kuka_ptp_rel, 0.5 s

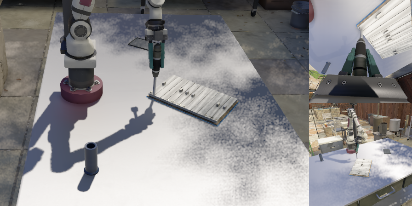R joints -7 10 131 -43 50 99, 292 -51 157, 4 -34 -94, 99 13 0, 31. Camera 69 -1439 925, 13 82 -56, 99 -12 7

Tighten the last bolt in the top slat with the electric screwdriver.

PTP_REL {A1 -1.09, A2 -3.72, A3 -0.39, A4 0.82, A5 4.67, A6 -3.32}
GRIP(0.1)
